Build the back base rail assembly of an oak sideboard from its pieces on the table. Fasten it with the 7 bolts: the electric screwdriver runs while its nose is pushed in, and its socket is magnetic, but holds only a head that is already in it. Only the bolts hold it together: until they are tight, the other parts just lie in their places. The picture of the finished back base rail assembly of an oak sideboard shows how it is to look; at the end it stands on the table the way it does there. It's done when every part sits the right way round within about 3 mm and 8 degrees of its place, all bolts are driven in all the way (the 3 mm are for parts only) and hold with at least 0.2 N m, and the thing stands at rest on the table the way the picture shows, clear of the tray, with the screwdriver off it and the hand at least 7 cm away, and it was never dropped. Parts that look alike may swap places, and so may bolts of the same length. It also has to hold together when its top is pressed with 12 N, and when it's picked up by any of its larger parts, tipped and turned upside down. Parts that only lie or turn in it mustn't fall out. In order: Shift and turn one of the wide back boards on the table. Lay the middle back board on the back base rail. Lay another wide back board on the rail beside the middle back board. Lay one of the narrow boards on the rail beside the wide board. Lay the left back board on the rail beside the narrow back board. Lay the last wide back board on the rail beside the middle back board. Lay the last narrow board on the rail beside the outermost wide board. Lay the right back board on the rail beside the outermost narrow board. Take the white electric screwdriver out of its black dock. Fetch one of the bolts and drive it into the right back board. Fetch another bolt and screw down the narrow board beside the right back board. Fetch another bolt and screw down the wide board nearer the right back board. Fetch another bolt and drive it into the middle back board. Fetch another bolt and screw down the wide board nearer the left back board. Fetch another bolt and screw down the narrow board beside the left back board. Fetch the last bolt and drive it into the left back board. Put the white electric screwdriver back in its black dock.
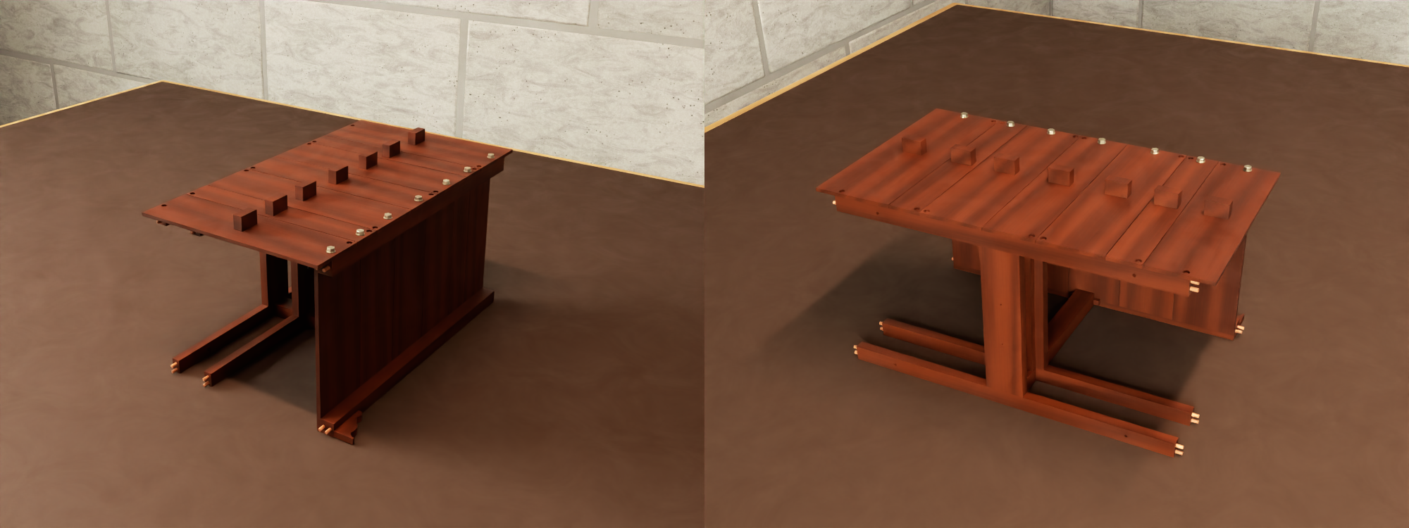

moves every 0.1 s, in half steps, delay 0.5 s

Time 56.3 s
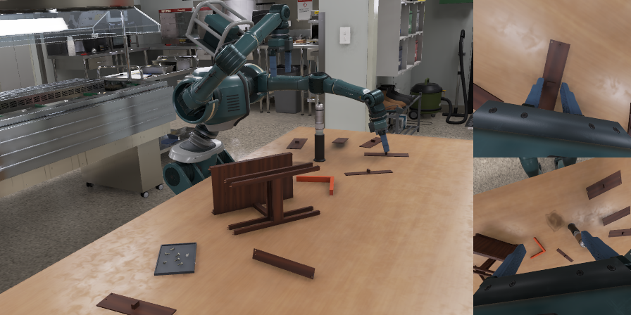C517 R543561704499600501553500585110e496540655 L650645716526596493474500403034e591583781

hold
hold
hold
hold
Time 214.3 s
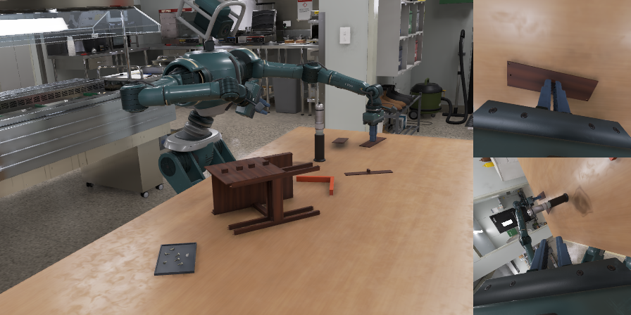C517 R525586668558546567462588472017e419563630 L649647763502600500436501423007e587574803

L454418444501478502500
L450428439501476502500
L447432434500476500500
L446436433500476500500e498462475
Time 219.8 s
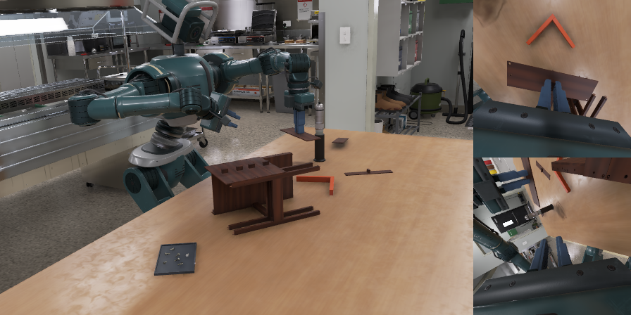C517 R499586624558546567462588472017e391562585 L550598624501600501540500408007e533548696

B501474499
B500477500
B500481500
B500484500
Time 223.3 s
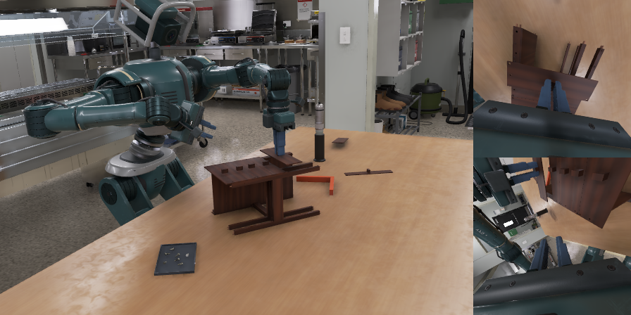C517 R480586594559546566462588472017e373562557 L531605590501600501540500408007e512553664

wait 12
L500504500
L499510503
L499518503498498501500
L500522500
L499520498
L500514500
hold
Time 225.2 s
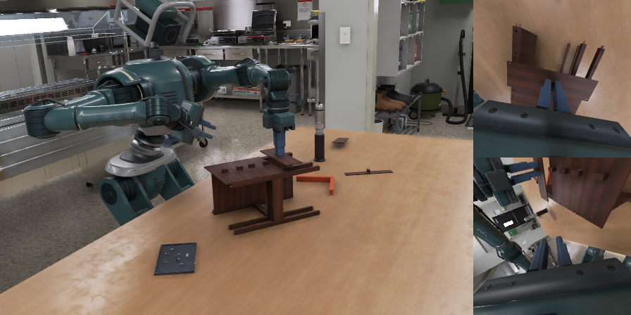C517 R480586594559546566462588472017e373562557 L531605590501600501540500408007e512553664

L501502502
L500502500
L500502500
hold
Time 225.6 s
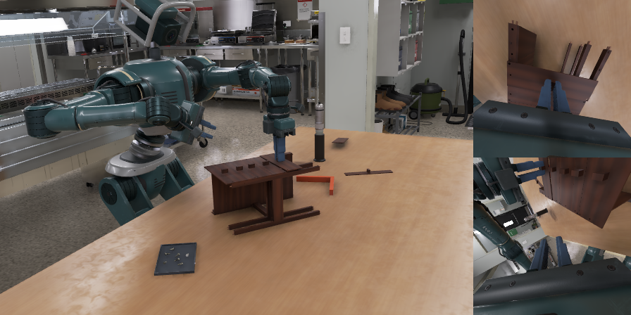C517 R480586594559546566462588472017e373562557 L530610591501600500540500409007e513555665

hold
hold
hold
hold
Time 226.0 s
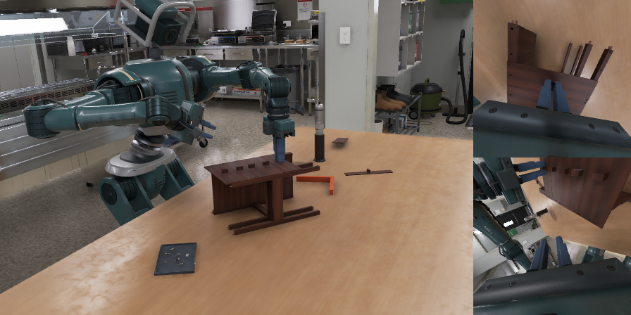C517 R480586594559546566462588472017e373562557 L530610591501600500540500408007e514555665

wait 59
L500502500501500502514
L500502500501500502513
hold
hold
L500498500
L498490501
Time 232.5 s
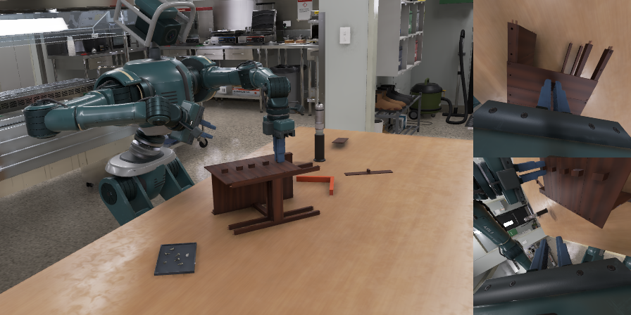C517 R480586594559546566462588472017e373562557 L530610591501600500540500409007e514555665

L498478501499502498504
L508468504496512498500
L519462507492526498500
L535466513484548498500
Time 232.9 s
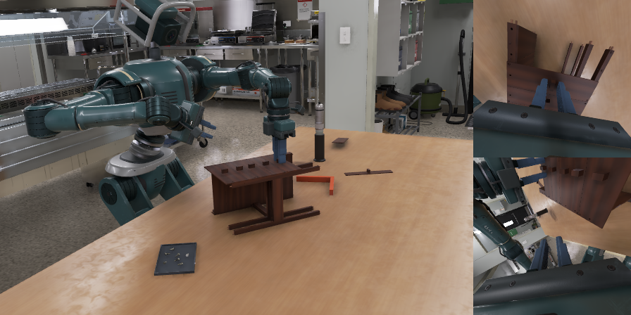C517 R480586594559546566462588472017e373562557 L530611591500600501540501409020e513556665

L547472517475568495500
L556478523473576492500
L563478526474576486500
L564482525475574483500
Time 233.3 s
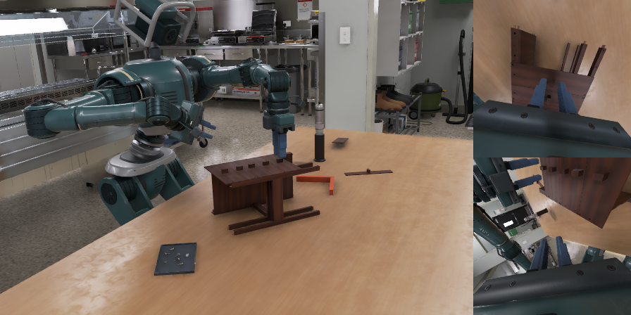C517 R480586594559546567462588472017e373562557 L531605591501600499535498406024e515553666

L567484525474572479500
L572488529475570476500
L576490531475570473500
L572494529476568468500
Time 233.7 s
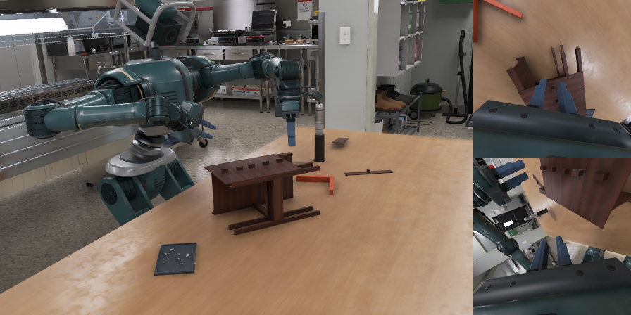C517 R480586594559546566462588472017e373562557 L541599595502598481485481403024e526550679

L569498529476568463500
L560500525475568462500
L548506521475562462500
L537514516481546467500
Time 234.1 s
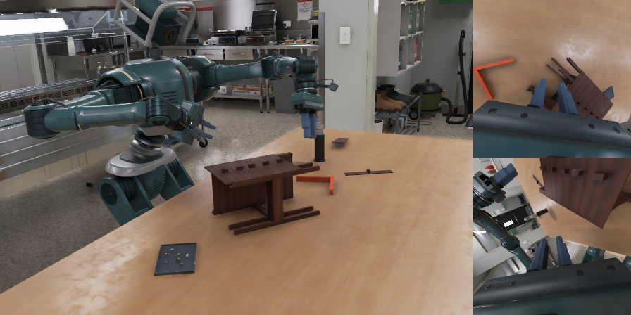C517 R480586594559546566462588472017e373562557 L556596601502592462434473430024e535553694

L524520511488528479500
L512518504495516489500
L507512503
hold
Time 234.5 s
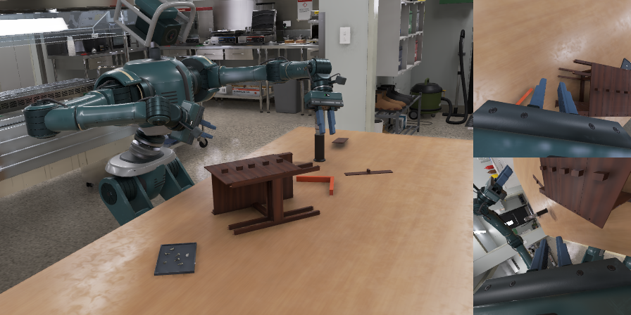C517 R480586594559546566462588472017e373562557 L567595607503585447406484470024e540558707

L501504502500500500500
L500502500
hold
hold
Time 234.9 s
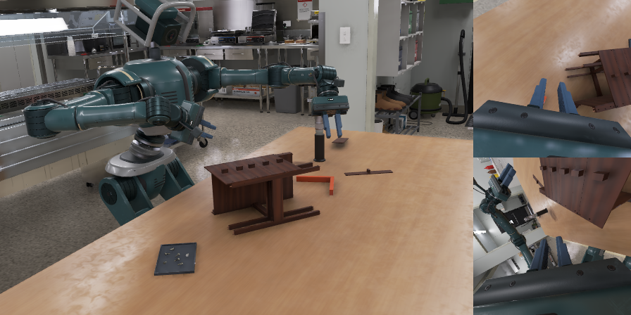C517 R480586594559546566462588472017e373562557 L573599610502578438400500496024e542564712

hold
B500503500
B500507500
B500511500
B500515500
B500519499
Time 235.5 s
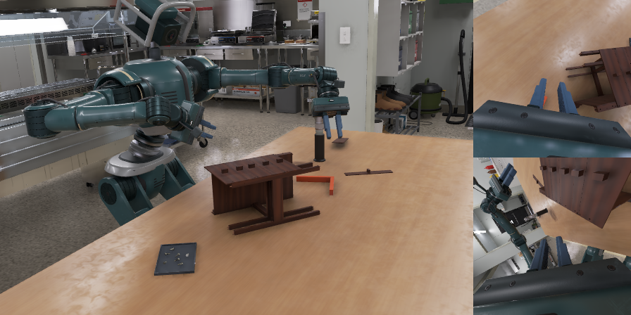C517 R480586594559546566462588472017e373562557 L573599610502578438400500496024e542564712

B500523499
B500527499
B500530499
B499532499
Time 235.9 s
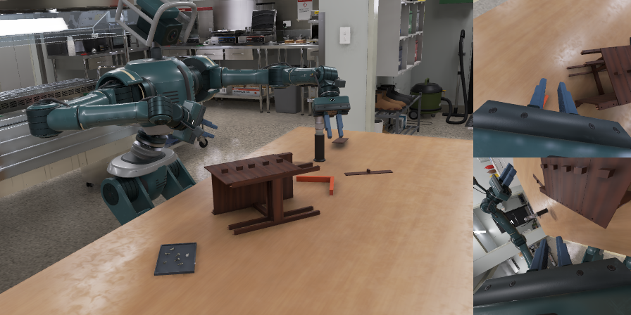C517 R481586596559546567462588472017e375562559 L574599611502578438400500496024e543564715

B499534499
B500536499
B500537499
B500538500
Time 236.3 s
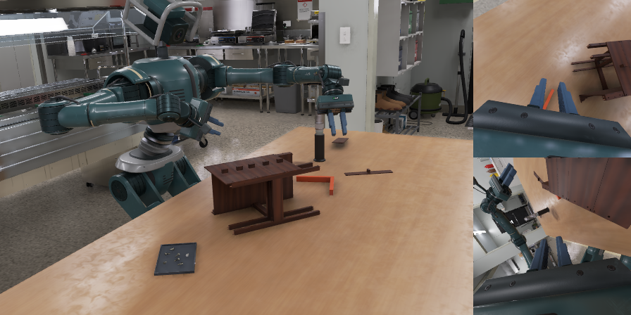C517 R486586603559546566462588472017e380562567 L579599618502578438400500496024e548564722

B500538499
B500538499
B499537499
B499536499
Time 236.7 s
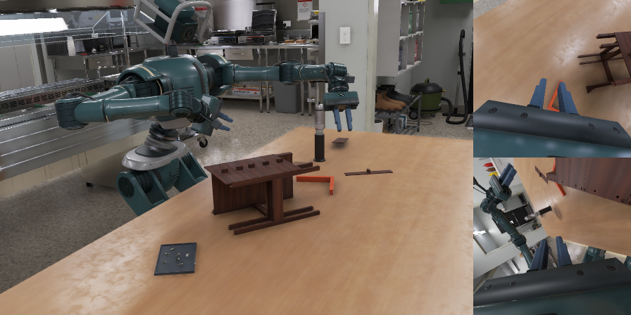C517 R494586617559546566462588473017e387562580 L587599632502578438400500496024e556564735

B500534499
B500531499
B500528499
B500525500
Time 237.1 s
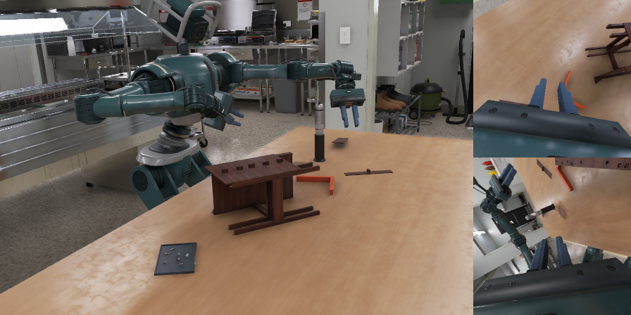C517 R503586631559546566461588473017e395562594 L595599645502578438400500496024e565564748

B500522500
B500518500
B500514499
B500510499
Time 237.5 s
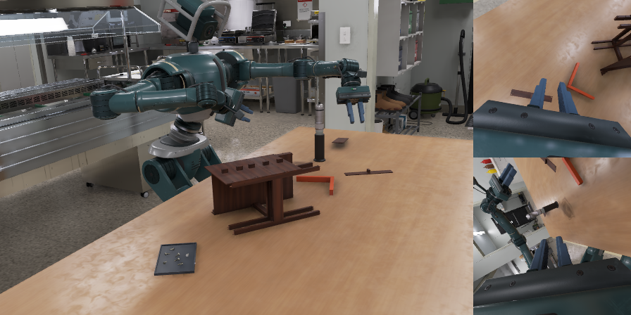C517 R510586643559546566461588473017e403562607 L603599657502578438400500497024e573564760

B500506500
hold
hold
hold
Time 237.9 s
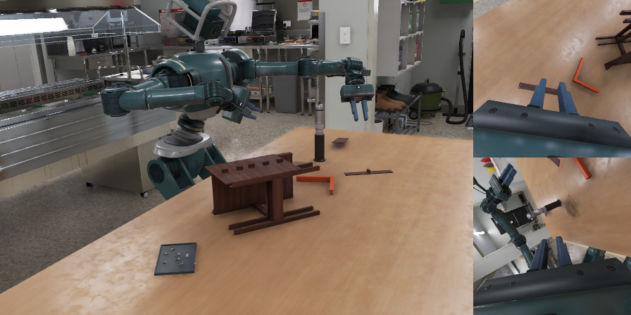C517 R516586651559546566461588473017e408562615 L608599665502578438400500497024e578564768

hold
hold
hold
hold
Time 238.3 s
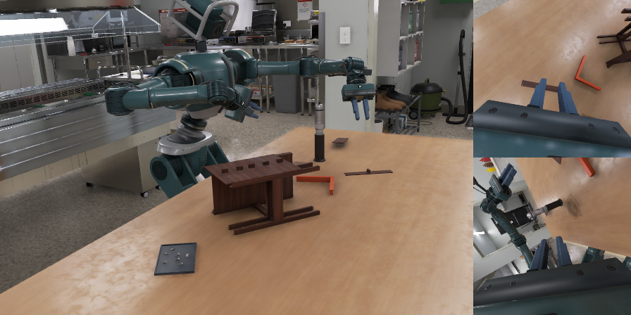C517 R517586654559546566461588473017e410562617 L610599668502578438400500497024e580564771

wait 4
R500506500 L500506500
R500518500e500518500 L500518500e500518500
R500534500e500536500 L500534500e500536500
R500546500e500550500 L500546500e500548500
R500552500e500556500 L500554500e500554500
R500560500e500560500 L500560500e500560500
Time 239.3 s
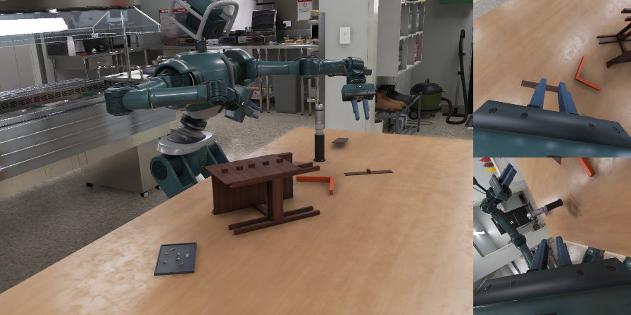C517 R517586653559546566461588473017e410562617 L610599668502578438400500497024e580564771

R500556500e500556500 L500554500e500556500
R500546500e500548500 L500544500e500546500
R500532500 L500532500
Re500516500 L500516500
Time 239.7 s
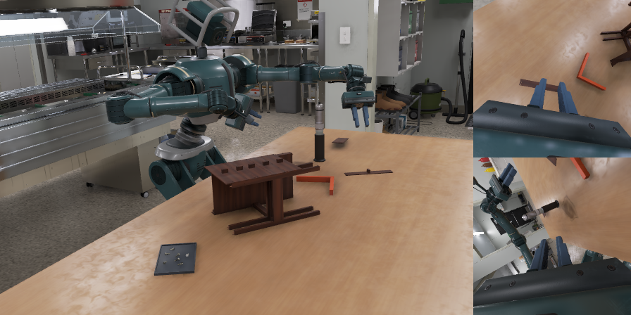C517 R517593653559546566461588473017e410569617 L610606668502578438400500497024e580571771

R500504500 L500504500
hold
hold
hold
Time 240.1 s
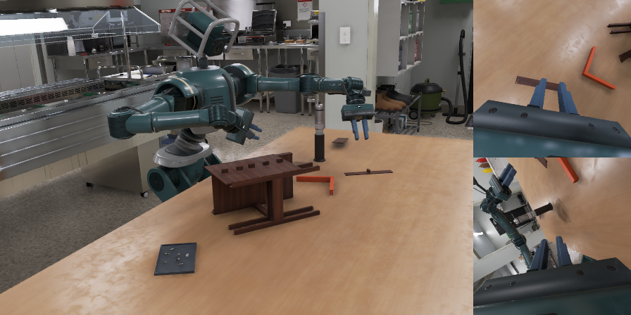C517 R517605653559546566461588473017e410581617 L610618668502578438400500497024e580583771

hold
hold
hold
hold
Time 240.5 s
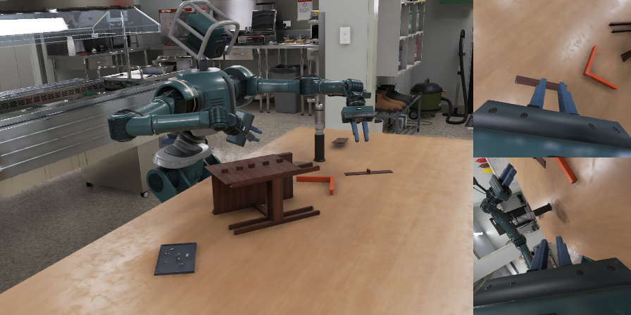C517 R517606653559546566461588473017e410583617 L610620668502578438400500497024e580585771

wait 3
L503506498
L509514492
L516530485500498500500
L523544480
L523548480
L516542485
L509532492
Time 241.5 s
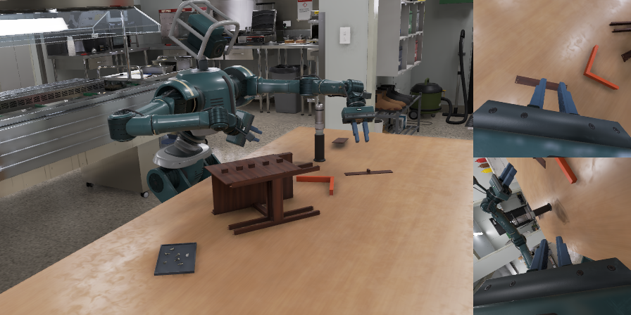C517 R517607653559546566461588473017e410583617 L610621667502578438400500497024e580585771

L503520498
hold
hold
hold
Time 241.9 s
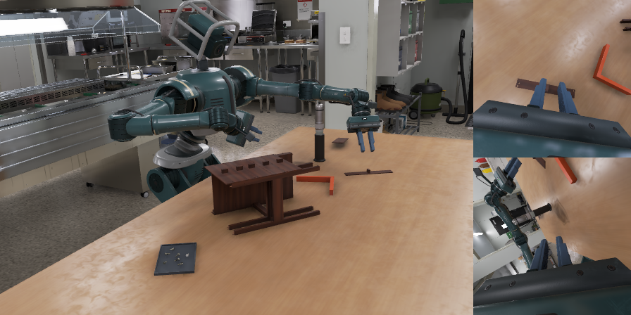C517 R517607653559546566461588473017e410583617 L615629663502579438400499496024e578588764

L500500500
hold
hold
hold
hold
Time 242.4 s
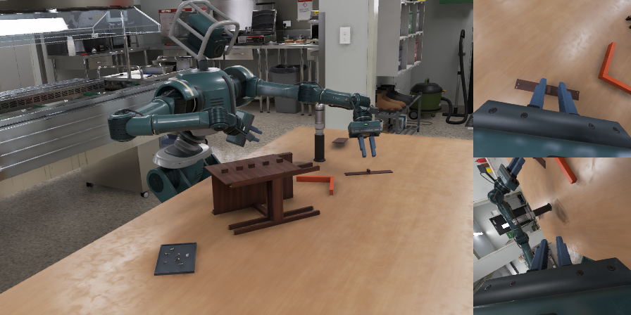C517 R517607653559546566461588473017e410583617 L615633663502578438400500496024e577591762

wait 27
L500508500
L500520500
L500536500
L500546500
L500546500
L501538502
L501528502
L498518501
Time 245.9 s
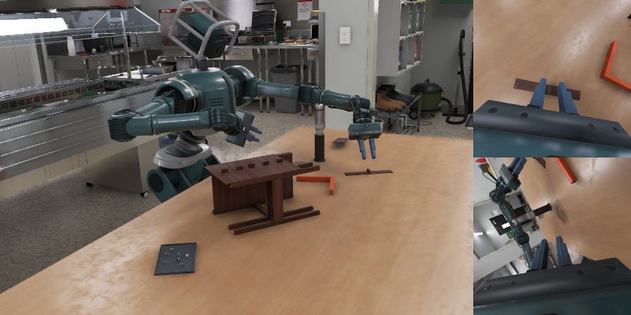C517 R517607653559546566461588473017e410583617 L615636663502578438400500496024e577592762

L500510500
hold
L500500500
L500500500500500500476
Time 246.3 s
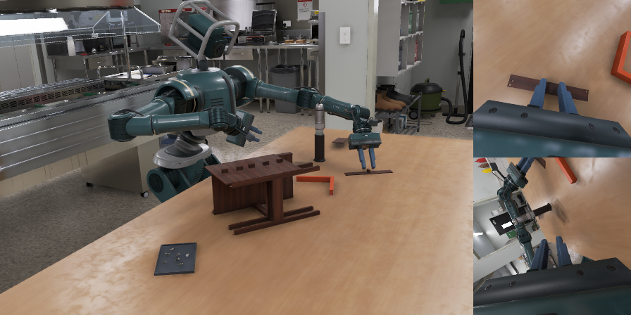C517 R517607653559546566461588473017e410583617 L615645663502578438400500496024e576596761

L500500500
hold
hold
hold
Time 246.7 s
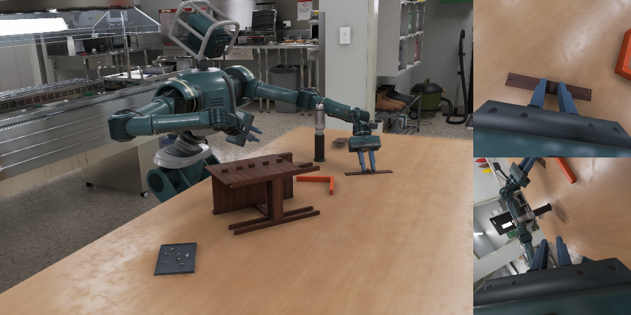C517 R517607653559546566461588473017e410583617 L615647663502579438400500496024e576598761

hold
hold
hold
hold
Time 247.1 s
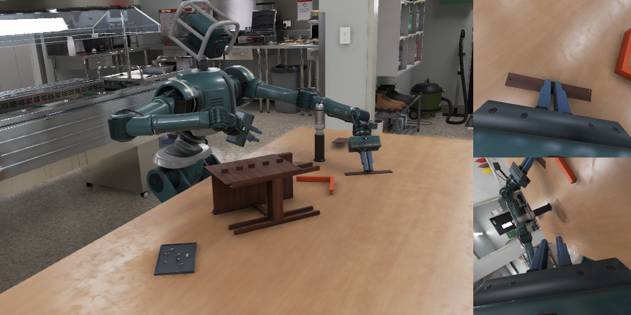C517 R517607653559546566461588473017e410583617 L615647663502579438400500496007e576598761

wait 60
R500496500 L500496500
R500484500 L501486502
R500468500 L503474505500498500500
R500452500 L505462516504494502500
R500444500 L511456531508486504500
R500462500 L519450557513470508500
L525448582519454514500
R500498500 L527446592522444515500
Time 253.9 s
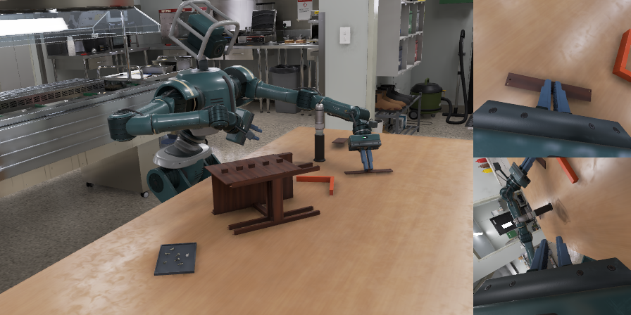C517 R517605653559546566461588473017e410583617 L615646663502578438400500496007e576597762

L525446592522438512500
R500500500 L516438583522434507500
L510426573520428506500
L498422554517424501500
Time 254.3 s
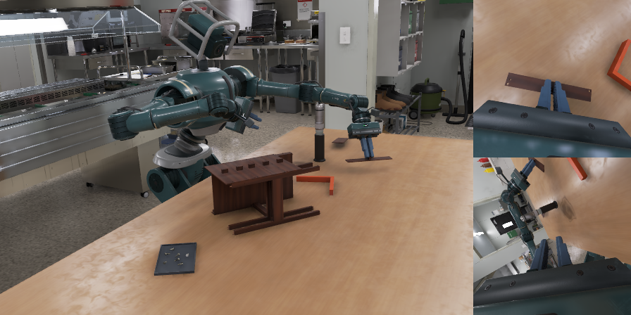C517 R517595653559546566461588473017e411582617 L619635672509583445402496479007e579591768

R500500500 L489422534514418496500
L475422502511416491500
L465428473507420486500
L460440450504424481500
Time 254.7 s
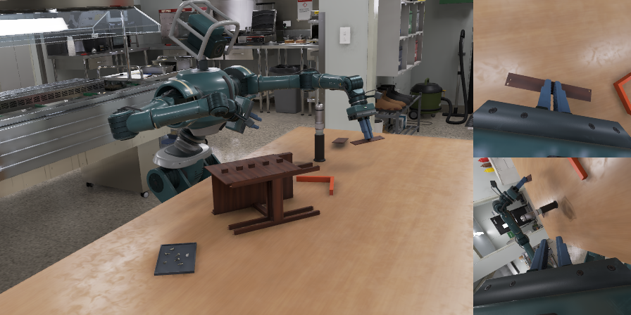C517 R517595653559546566461588473017e411582617 L623624689522590462419495441007e581579779

L454454437501428476500
L451468429497436473500
L454476430497444473500
L465492444497460481500
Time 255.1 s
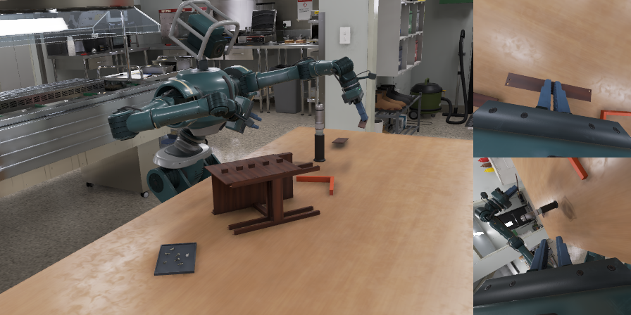C517 R517595654559546566461588473017e411582617 L621605696540591492473504404007e579567775

L477504462496478486500
L491508482497490492500
L496506493
L499504498
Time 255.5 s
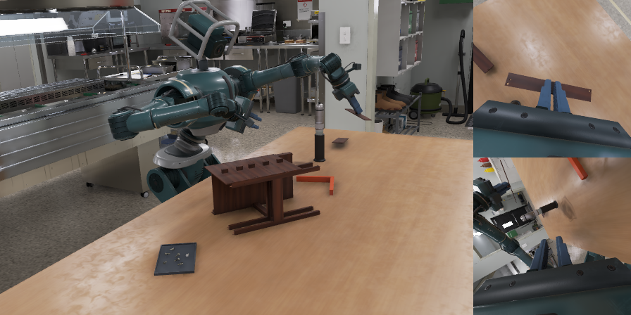C517 R517595653559546566461588473017e411582617 L612596682554583517525503403007e570559751

hold
hold
hold
hold
